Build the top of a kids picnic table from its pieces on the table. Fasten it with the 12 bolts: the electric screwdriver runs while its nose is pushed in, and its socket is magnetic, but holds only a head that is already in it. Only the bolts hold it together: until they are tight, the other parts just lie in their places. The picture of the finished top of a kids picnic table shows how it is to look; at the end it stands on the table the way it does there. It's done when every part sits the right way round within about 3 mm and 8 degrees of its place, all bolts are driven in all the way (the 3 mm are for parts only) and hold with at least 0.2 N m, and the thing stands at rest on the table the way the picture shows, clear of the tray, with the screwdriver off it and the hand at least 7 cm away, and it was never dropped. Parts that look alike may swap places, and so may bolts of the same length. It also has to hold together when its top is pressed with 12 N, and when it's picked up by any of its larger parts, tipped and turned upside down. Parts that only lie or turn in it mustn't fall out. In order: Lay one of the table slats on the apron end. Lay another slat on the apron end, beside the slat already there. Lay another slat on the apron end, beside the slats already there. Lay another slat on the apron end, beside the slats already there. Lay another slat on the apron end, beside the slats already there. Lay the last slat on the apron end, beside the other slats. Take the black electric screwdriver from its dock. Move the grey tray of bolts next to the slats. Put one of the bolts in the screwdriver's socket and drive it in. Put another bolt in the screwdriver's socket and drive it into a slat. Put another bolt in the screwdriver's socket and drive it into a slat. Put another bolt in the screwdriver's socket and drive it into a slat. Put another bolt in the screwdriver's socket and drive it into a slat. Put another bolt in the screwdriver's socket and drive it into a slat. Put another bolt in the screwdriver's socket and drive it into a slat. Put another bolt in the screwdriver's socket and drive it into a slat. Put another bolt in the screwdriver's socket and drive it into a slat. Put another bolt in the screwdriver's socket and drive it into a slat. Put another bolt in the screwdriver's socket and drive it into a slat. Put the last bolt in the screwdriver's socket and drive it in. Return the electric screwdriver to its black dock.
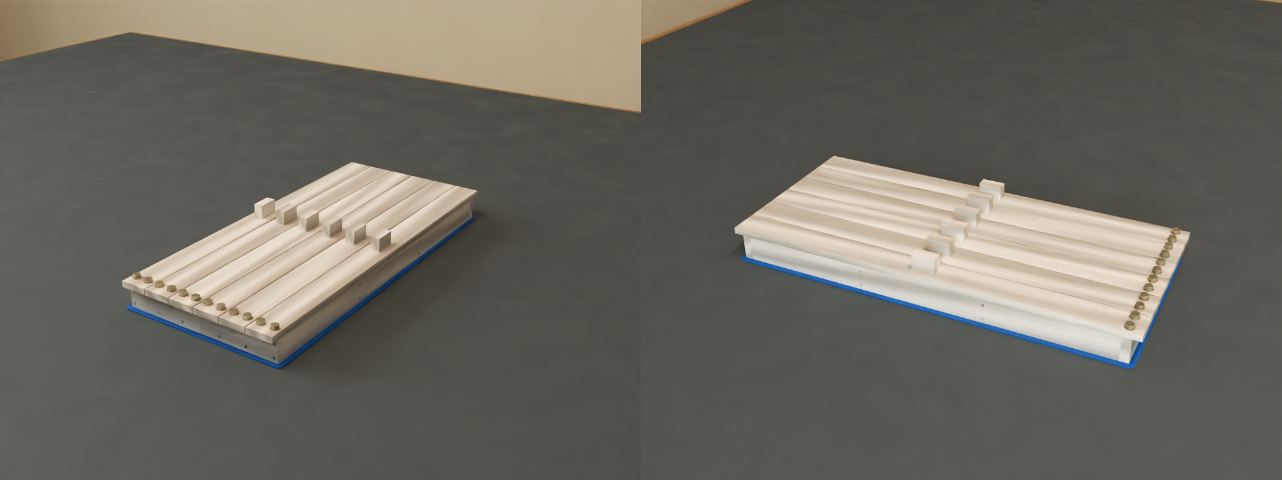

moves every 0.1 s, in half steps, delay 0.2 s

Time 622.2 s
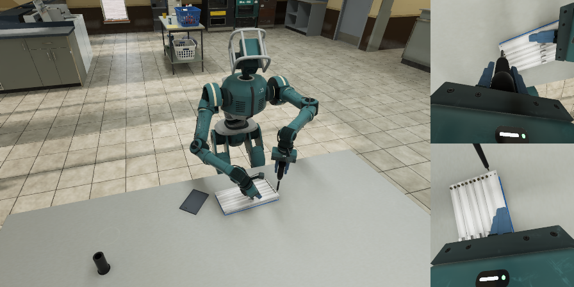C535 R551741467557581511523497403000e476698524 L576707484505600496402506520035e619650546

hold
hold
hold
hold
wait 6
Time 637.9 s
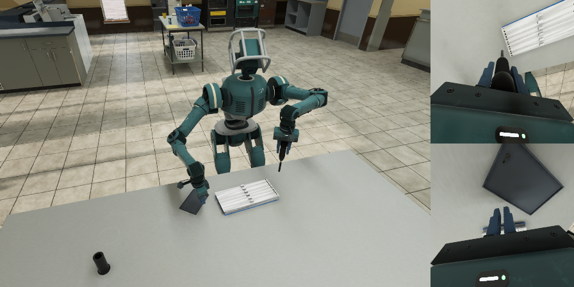C535 R482739473511599508473495596008e445692534 L578688498505600496402506520035e630639553

R438502493502578513500
R450502494500562511500
R467502497499540507500
R482502499499522504500
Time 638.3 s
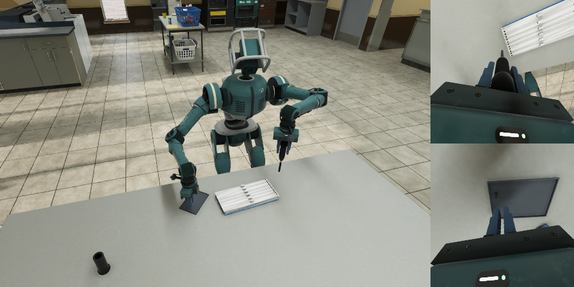C535 R471741469505600505533493594008e442692536 L578688498505600496402506520035e630639553

hold
R499500499500502500500
R500500500
hold
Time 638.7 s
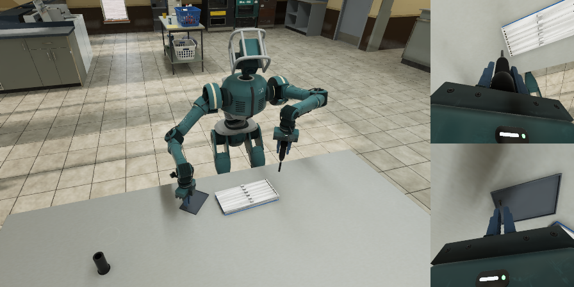C535 R468741468502600504547495588008e441692537 L578688498505600496402506520035e630639553

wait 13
R500504500
R500510500
R500520500500502500500
R500528500
R500528500
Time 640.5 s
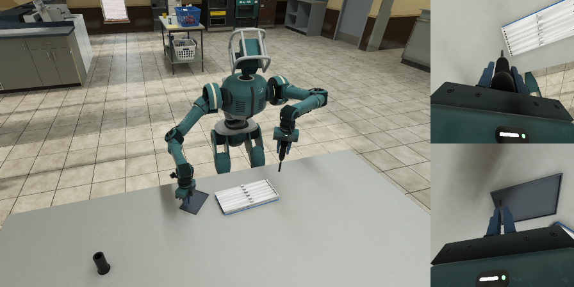C535 R469742468503600504546495588008e441692537 L578688498505600496402506520035e630639553

R500522500
R500516500
R500512500
R500508500
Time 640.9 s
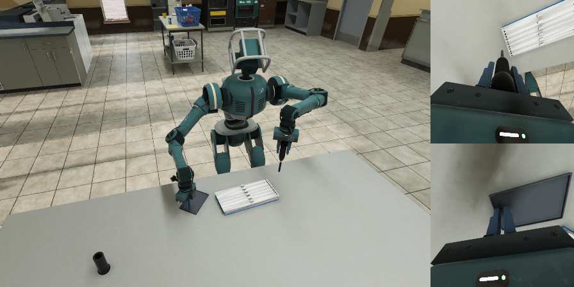C535 R469747467503600504547495588008e442694537 L578688498505600496402506520035e630639553

hold
hold
R500502500500500500492
hold
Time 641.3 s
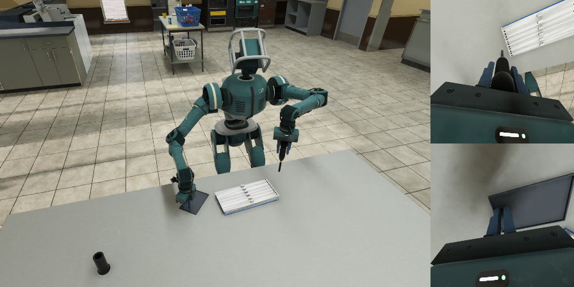C535 R469749467503600504547495588008e442694537 L578688498505600496402506520035e630639553

hold
hold
hold
hold
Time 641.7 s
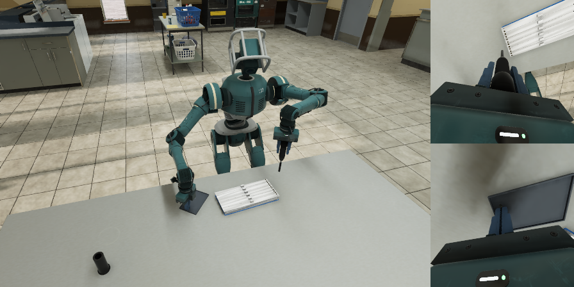C535 R469749468503600504547495588002e442694537 L578688498505600496402506520035e630639553

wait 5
R500500500
R500496500
R500488500
R501476499
R509470503500494497500
R519470507501480493500
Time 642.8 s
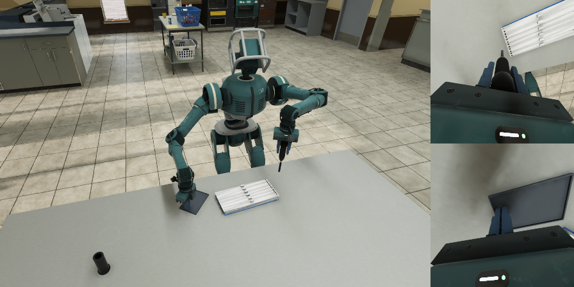C535 R469747468503600504547495588002e442694537 L578688498505600496402506520035e630639553

R534474510502462486500
R553480514501442479500
R567486519499426472500
R576490522495418468500
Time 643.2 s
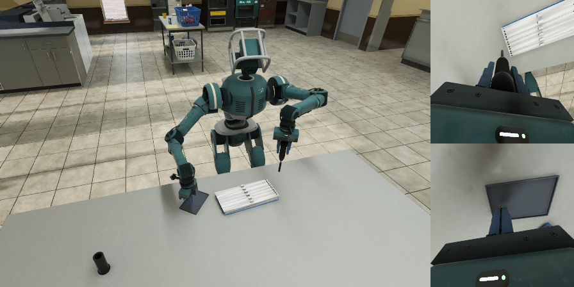C535 R473741470509599506528491596002e441692537 L578688498505600496402506520035e630639553

R580490523491416463500
R580490523486416462500
R581490522479416461500
R581490522475418460500e517522502
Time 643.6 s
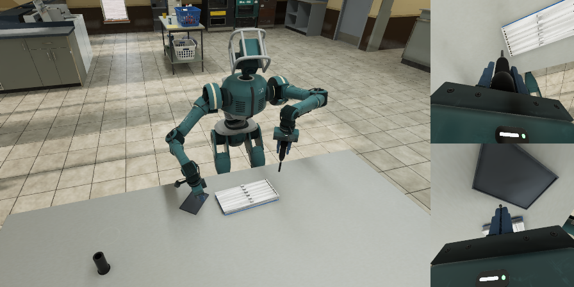C535 R486738478527595512468497595002e442694537 L578688498505600496402506520035e630639553

R581488522471420458500
R580488521466424457500
R578488522462426456500
R578488525458428454500
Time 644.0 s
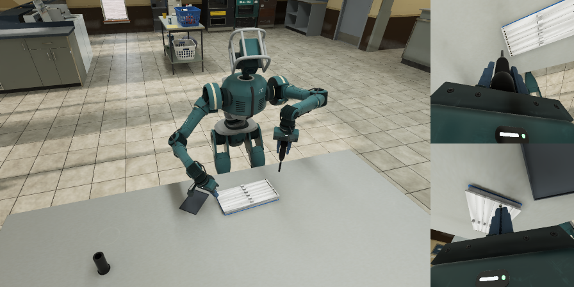C535 R498737482546587517424528558002e445698537 L578688498505600496402506520035e630639553

R580488523453432453500
R578488522451436453500
R577486521446440452500
R577486521442444451500e537536510
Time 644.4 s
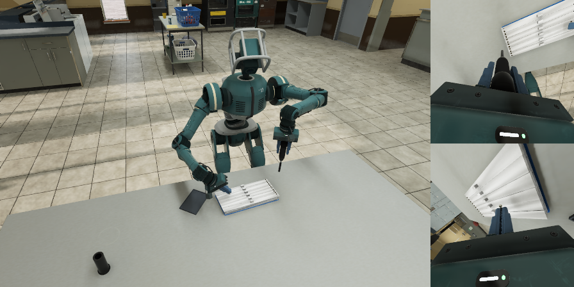C535 R513738485563575520424564502002e449703538 L578688498505600496402506520035e630639553

R577486523439448451500
R577484523438452449500
R577484521434456448500
R577486521432462447500
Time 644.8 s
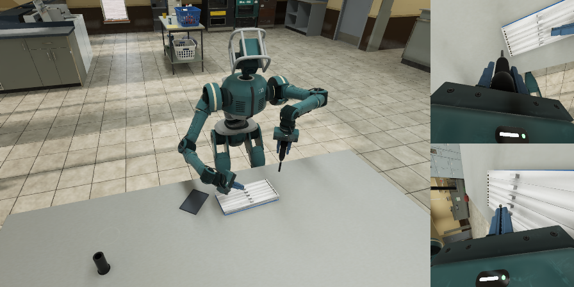C535 R530738486579557521460574446002e457710540 L578688498505600496402506520035e630639553

R576486522431466448500 L496498499
R576486522429470447500e559534520 L490498499
R576486522434478451500 L482500499
R570488522444484458500 L474502498
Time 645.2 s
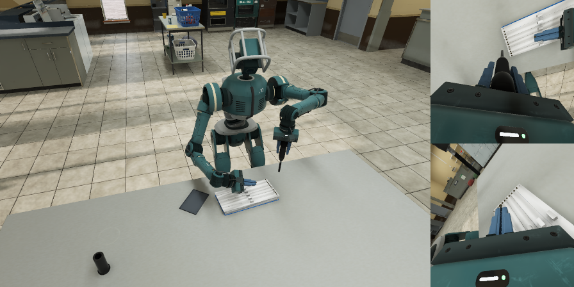C535 R549735486591535522504544410002e466716543 L578688498505600496402506520035e630639553

R561490520458490469500 L469502498
R553496517474494481500 L466502498
R541498512488498492500 L472502498
R526498508496498499500 L482500499
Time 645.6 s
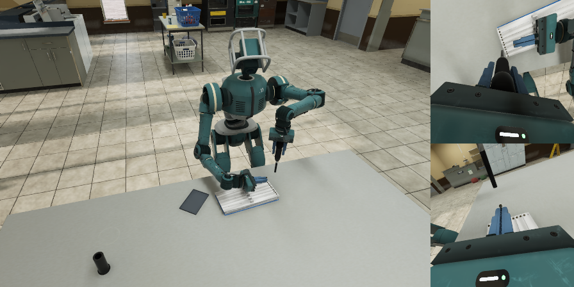C535 R565731489596516522522506403002e478721546 L572689497505600496402506520035e626639551

R513500504 L492498500
R504500501500500500500 L497498500
hold
hold
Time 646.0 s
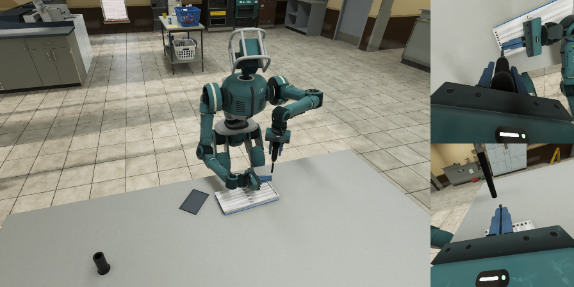C535 R570731490596515523523502403002e481722546 L569689497505600496402506520035e623640550

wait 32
L499502499
L498506496
L498510493
L498514493
L498516493
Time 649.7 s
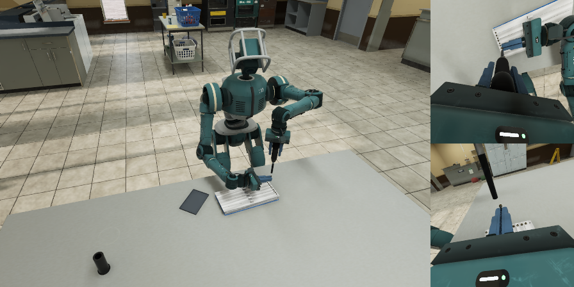C535 R570731490596515523523502403002e481722546 L569690497505600496402506520035e623640549

R500498500 L500514497
L500510500
L500510500
L500512500
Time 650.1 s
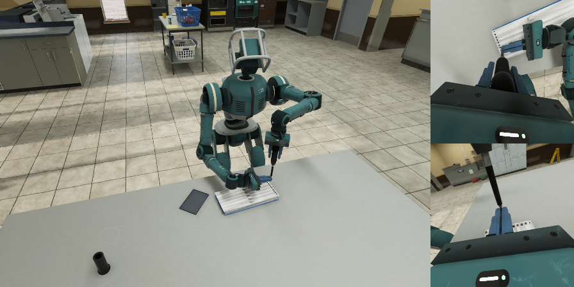C535 R570731490596515523523502403002e481722546 L568693495505600496402506520035e622642549

L499514501
L500516503
L500516503
L500516503
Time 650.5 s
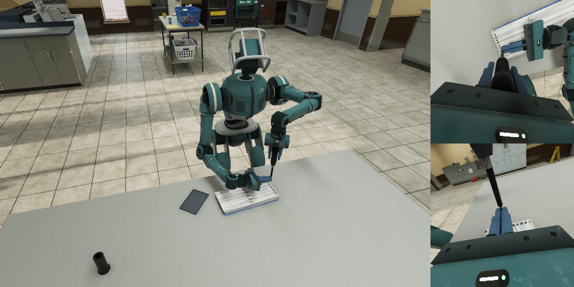C535 R570732490596516523523502403002e481722546 L568695495506600496402506520035e622642549

hold
L499506501
L501500501
L500496500
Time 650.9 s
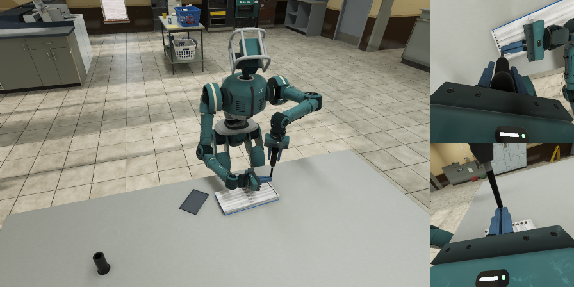C535 R570732490596517523523502403002e481722546 L568696496506600495402506520035e622643549

L500496500
L500498500
hold
hold
